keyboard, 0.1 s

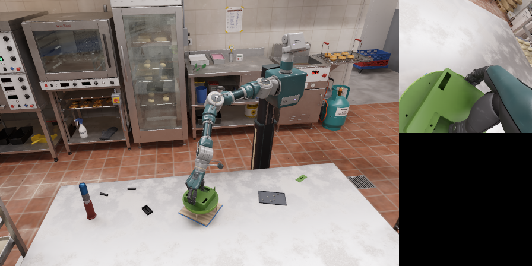R -29 957 1022, 2 100 3, -53 4 -85, 76, tips 15 3 125, 24 93 126, 6 94 126, -10 43 56, -22 42 51. Base. Camera 1069, -1 50 87, 100 2 0

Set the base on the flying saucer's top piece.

> x15
